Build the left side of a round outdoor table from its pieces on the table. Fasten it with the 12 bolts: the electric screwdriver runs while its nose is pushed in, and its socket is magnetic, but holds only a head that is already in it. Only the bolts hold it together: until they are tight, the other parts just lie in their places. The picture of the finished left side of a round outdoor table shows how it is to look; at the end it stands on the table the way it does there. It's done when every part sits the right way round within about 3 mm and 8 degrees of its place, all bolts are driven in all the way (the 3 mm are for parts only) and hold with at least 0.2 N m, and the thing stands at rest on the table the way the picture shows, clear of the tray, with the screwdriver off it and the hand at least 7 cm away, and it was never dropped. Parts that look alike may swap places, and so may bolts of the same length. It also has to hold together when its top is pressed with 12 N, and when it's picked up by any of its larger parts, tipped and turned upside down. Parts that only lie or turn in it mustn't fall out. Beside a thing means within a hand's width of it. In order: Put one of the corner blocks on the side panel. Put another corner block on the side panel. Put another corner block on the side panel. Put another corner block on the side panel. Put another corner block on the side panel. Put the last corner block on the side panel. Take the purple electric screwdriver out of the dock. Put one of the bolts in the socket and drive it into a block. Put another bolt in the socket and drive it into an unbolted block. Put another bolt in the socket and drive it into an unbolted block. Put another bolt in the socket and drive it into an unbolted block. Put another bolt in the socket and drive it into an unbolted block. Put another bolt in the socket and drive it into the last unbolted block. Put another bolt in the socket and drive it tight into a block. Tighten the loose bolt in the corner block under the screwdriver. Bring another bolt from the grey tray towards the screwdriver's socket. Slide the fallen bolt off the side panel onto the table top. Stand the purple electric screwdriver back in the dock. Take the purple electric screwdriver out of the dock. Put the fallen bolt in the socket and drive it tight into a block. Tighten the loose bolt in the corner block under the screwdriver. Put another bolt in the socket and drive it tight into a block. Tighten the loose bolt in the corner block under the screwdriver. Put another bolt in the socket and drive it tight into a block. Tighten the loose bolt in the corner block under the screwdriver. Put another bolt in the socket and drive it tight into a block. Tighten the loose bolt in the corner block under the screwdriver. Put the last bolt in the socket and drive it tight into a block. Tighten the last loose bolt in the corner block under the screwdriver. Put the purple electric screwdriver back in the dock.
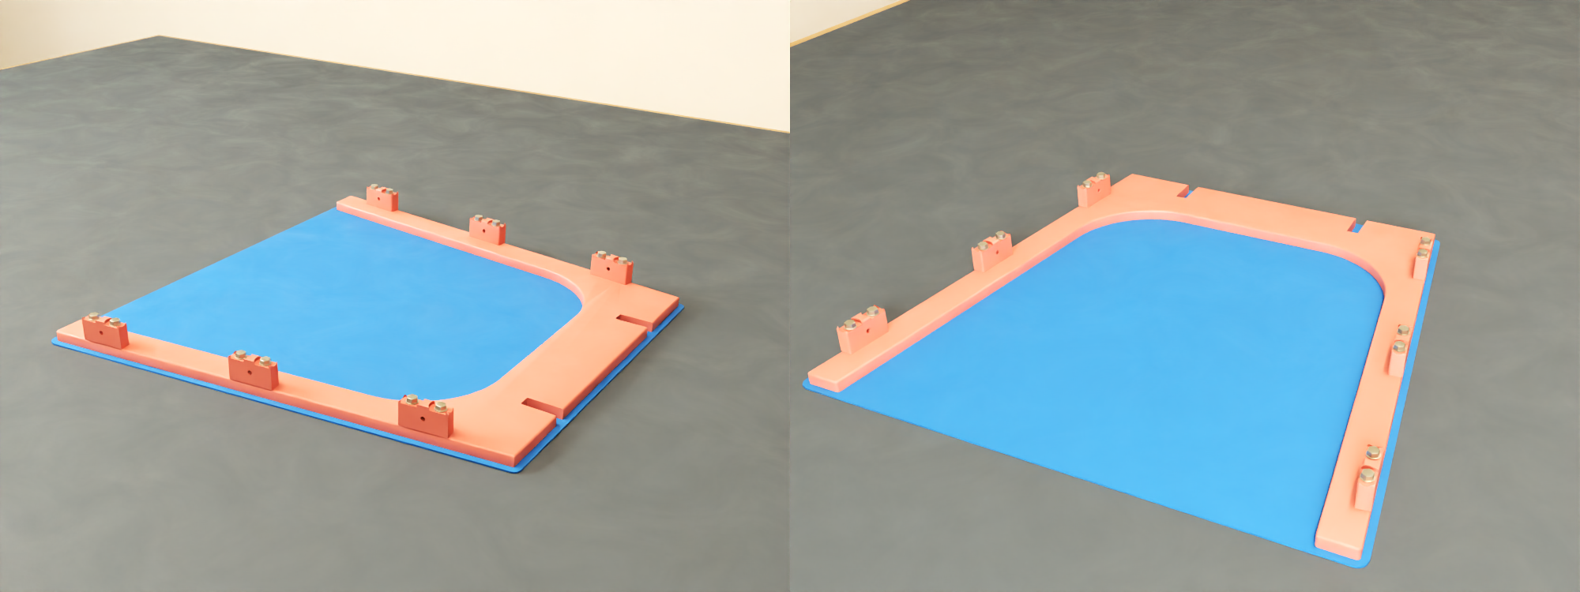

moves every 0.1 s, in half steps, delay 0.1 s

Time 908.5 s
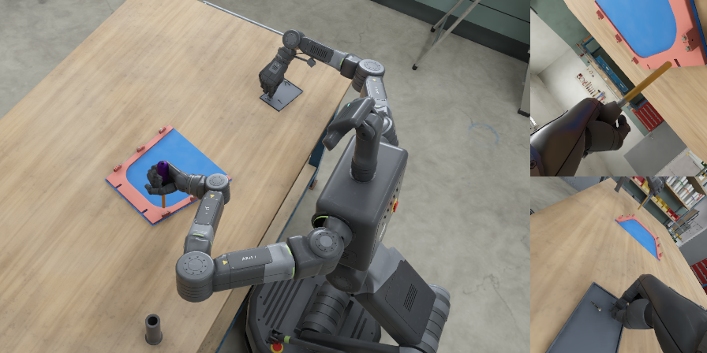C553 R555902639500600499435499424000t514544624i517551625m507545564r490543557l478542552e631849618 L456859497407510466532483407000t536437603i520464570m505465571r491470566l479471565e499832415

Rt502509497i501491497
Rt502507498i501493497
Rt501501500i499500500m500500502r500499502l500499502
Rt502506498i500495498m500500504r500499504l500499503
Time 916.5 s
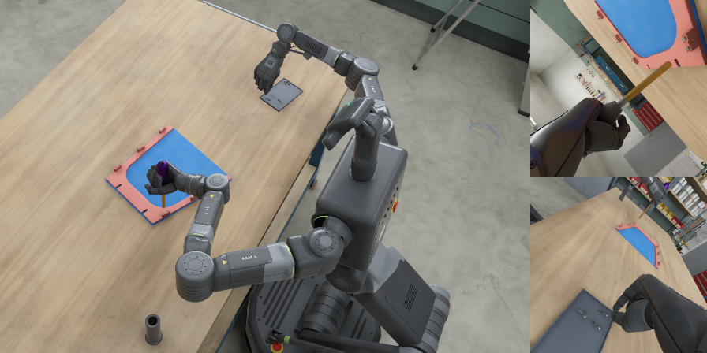C553 R551895638500600499441499419000t515541624i516555626m507544574r490541566l478539559e626848618 L456859497407510466532483407000t536437603i520464570m506465571r491470566l479471565e499832415

R506506492t501506498i501493498m500500499r500500499l501500499
R509506492t501511497i502489496m500500497r500500497l501500497 Ll499490483
R509506492t501513496i502488495
R506506492m500500497r500500497
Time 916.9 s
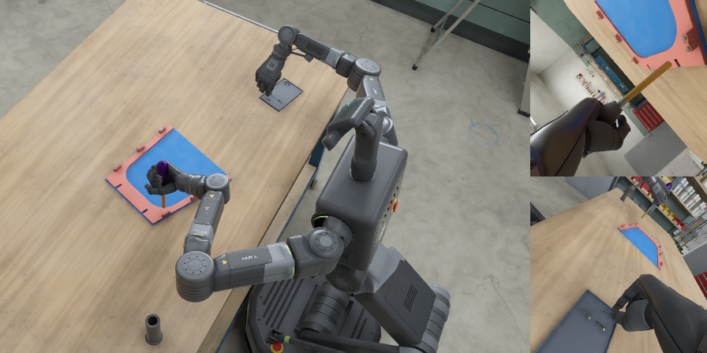C553 R552898637500600499442499419000t515543624i516553626m507544572r490541564l479539558e628849618 L456859497407510466532483407000t536437603i520464570m506465571r491470566l479471565e499832415

R502508494m500500497r500500497l500500498 Lm500491482
R501510496t502511496m500500497l501500498
R501510498m500500497r500500497l501501498
R501508498m500500497r500501497l500501498
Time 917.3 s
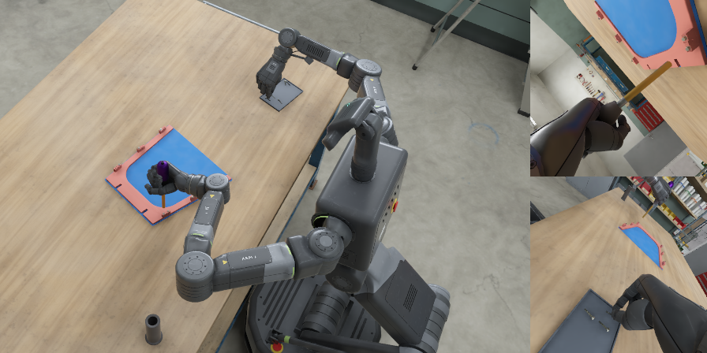C553 R553900636500600499442499419000t514543624i516553625m507544569r490540561l479539555e629849618 L456859497407510466532483407000t536437603i520464570m505465571r491470566l479471565e499832415

R501506498m500500497l500500498
R500506497m500500497r500501497l500500498
Rm500500497l500501498 Lr498487487
R501502496r500501498
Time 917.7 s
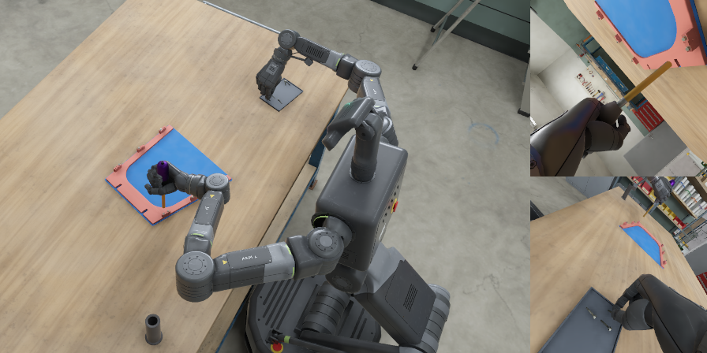C553 R553902636500600499442499419000t514543624i516553625m507544565r490541558l479540553e628850618 L456859497407510466532483407000t536437603i520464570m505465571r491470566l479471565e499832415

R503500497m500501498l500501499
R503500497r500501499l500501499
Rr500501499
R501500498
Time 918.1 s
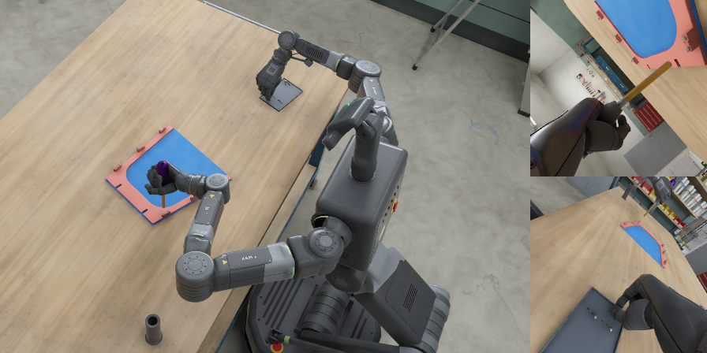C553 R553902636500600499442499419000t514543624i516553625m507545563r490542556l478542551e629850618 L456859497407510466532483407000t536437603i520464570m505465571r491470566l479471565e499832415

R501500498
R501500496
R501500496
R501496498
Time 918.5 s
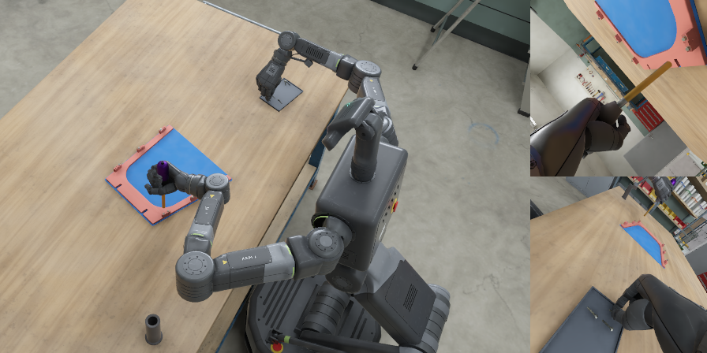C553 R553903636500600499442499419000t514545624i517551625m507545563r490543556l478542551e629851618 L456859497407510466532483407000t536437603i520464570m505465571r491470566l479471565e499832415

Rt501506498i501493498 Lm500491483
Rt502505498i501494498m500500502r500500502l501499502
Rt502506498i501493498
Rt502508497i502491497
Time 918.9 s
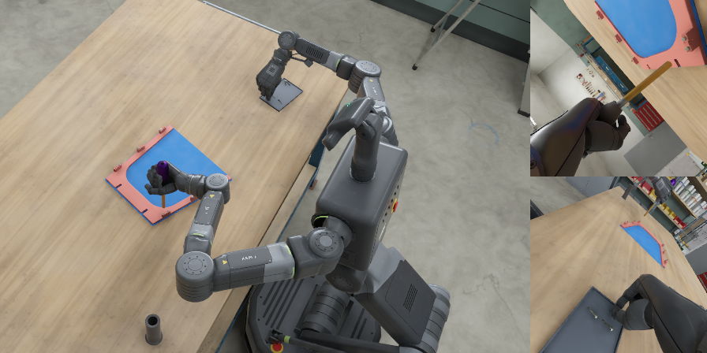C553 R553903636500600499442499419000t514544624i517552625m507545563r490543556l478542551e629851618 L456859497407510466532483407000t536437603i520464570m505465571r491470566l479471565e499832415

Rt502509496i502491496
Rt502510496i502490496m500500499r500500499l500500499
hold
R504498501r499500498l500501499
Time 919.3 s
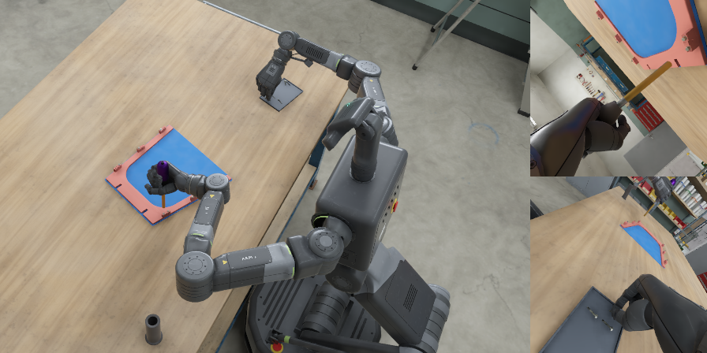C553 R553903636500600499442499419000t514544623i518551625m507545564r490543558l479541552e629851618 L456859497407510466532483407000t536437603i520464570m505465571r491470566l479471565e499832415

R511498506m500500499
R516498513
R517498517
R516498518
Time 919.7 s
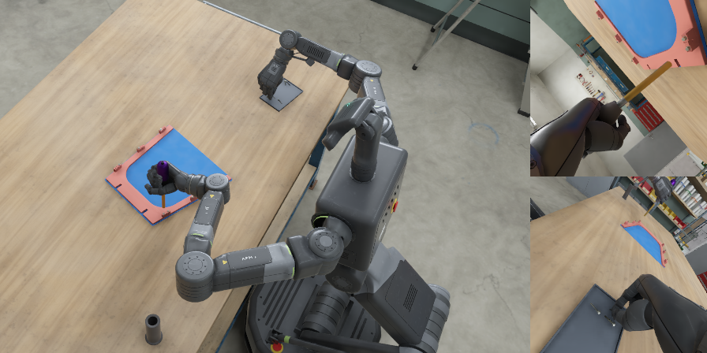C553 R555903638500600499442499419000t514544623i518551625m507545563r489543556l478542551e629850618 L456859497407510466532483407000t536437603i520464570m505465571r491470566l479471565e499832415

R516498518
R517498517
R519498518
R519498518
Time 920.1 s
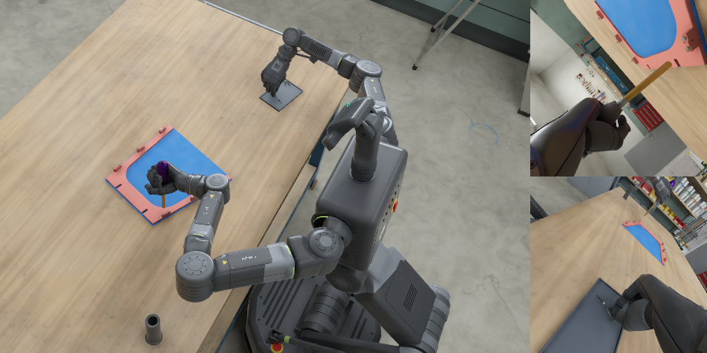C553 R558903642500600499442499419000t514544623i518551625m507545563r489543556l478542551e629850618 L456859497407510466532483407000t536437603i520464570m505465571r491470566l479471565e499832415

R516498518 Lr499487486
R516498515
R513498513 Li501491487
R510498510
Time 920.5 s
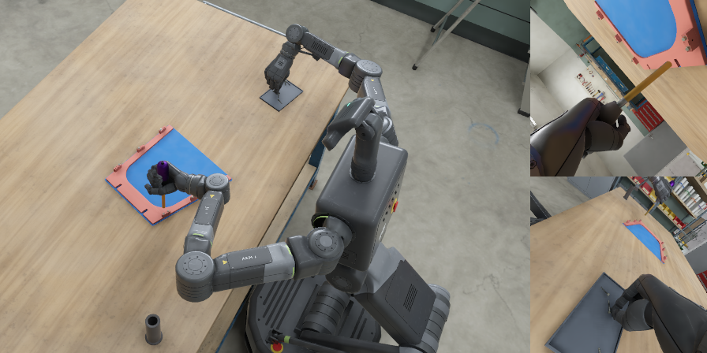C553 R561903645500600499442499419000t514544623i518551625m507545563r489543556l478542551e629850618 L456859497407510466532483407000t536437603i520464570m505465571r491470566l479471565e499832415

hold
R504498501
hold
hold
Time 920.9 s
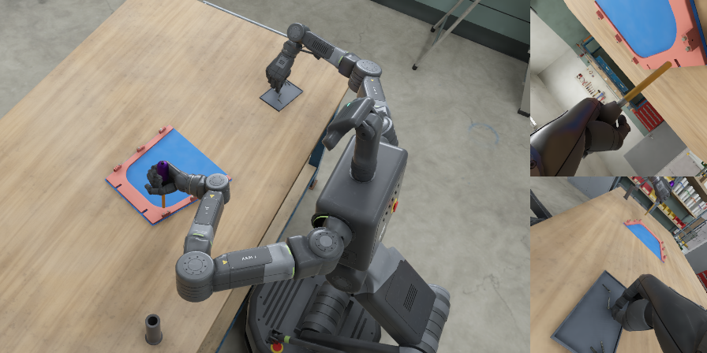C553 R562903647500600499442499419000t514544623i518551625m507545563r489543556l478542551e629850618 L456859497407510466532483407000t536437603i520464570m505465571r491470566l479471565e499832415

hold
Lr498487487
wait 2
Ll500490482
hold
R500496497
R501490498 Lr499487487
R501480498
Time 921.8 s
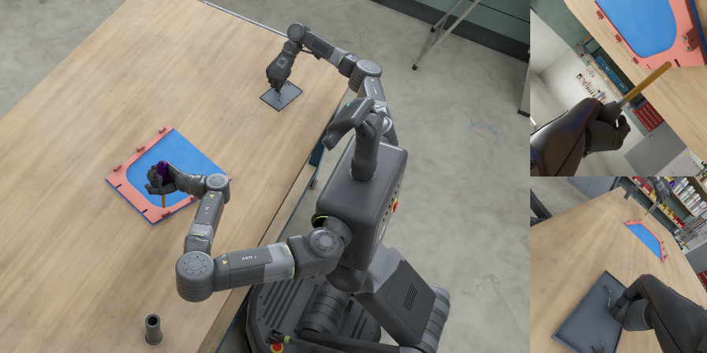C553 R562903647500600499442499419000t514544623i518551625m507545563r489543556l478542551e629850618 L456859497407510466532483407000t536437603i520464570m505465571r491470566l479471565e499832415

R501472498 Lm501490483
R500470497
R500474497
R501482498
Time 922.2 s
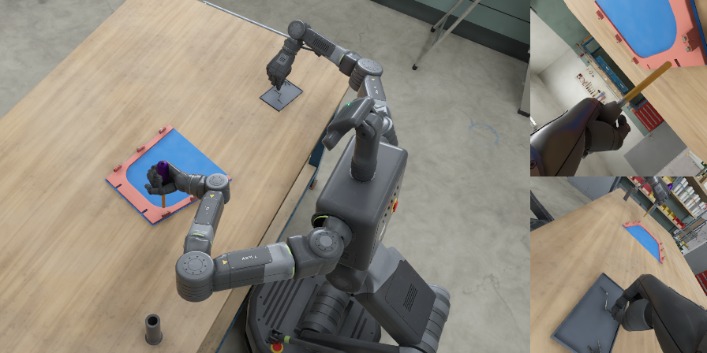C553 R562899647500600499442499419000t514544623i518551625m507545563r489543556l478542551e629849618 L456859497407510466532483407000t536437603i520464570m506465571r491470566l479471565e499832415

R501488498
Ll500489483
R500494497
Lm500490483
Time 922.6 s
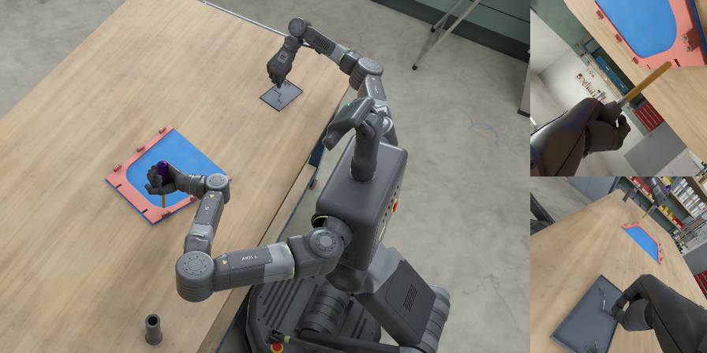C553 R562896647500600499442499419000t514544623i518551625m507545563r489543556l478542551e629848618 L456859497407510466532483407000t536437603i520464570m506465571r491470566l479471565e499832415

hold
R501496498
Lr498487488
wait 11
Lm500490483r498487487
hold
hold
hold
hold
Lr499487487l499490483
hold
hold
hold
hold
hold
hold
hold
hold
Ll500489483
hold
hold
hold
Lr498487487
hold
hold
hold
hold
hold
hold
Li502492487
hold
hold
hold
hold
hold
hold
hold
hold
Li501492487m500490484
Lr499487487
Ll500489484
hold
hold
hold
hold
Rl500500499
Rt502505499i500497499
Rt501488503i498516503m500499502r500500501l501500500 Ll499490483
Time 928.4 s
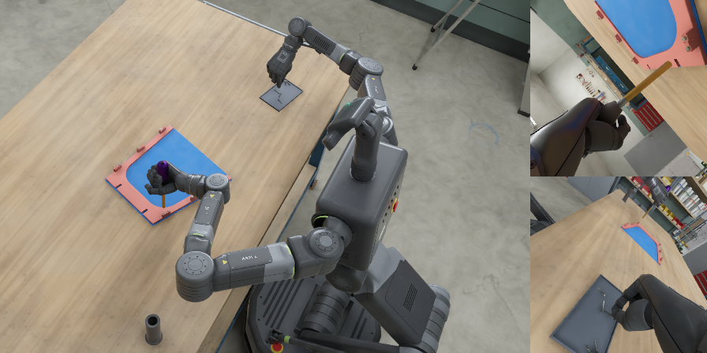C553 R562896647500600499442499419000t514544623i518551625m507545563r489543556l478542551e629848618 L456859497407510466532483407000t536437603i520464570m505465571r491470566l479471565e499832415

Rt499465504i497537503m500499506l501499502
Rt501455502i498550499r501498506l501498503
Rt501457498m500500504r500498508l500498504 Lm500491483
Rt501473495i500522495m499500506r500498507l501498507
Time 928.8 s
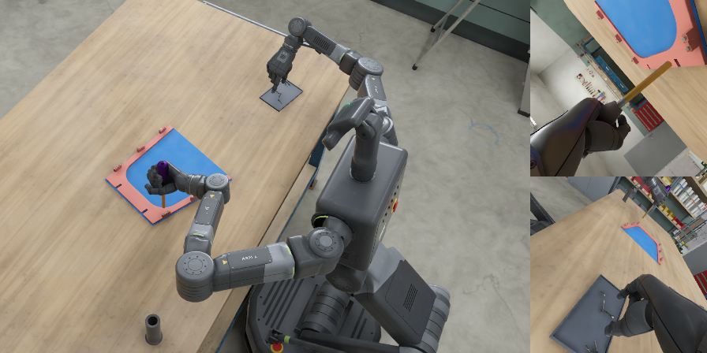C553 R562896647500600499442499419044t514509628i515592627m507544568r490541559l479540553e629848618 L456859497407510466532483407000t536437603i520464570m505465571r491470566l478471565e499832415

Rt500484496 Lr498487487
Rr500500502l500500504
Rt500497499m500500502 Ll500490483
hold
hold
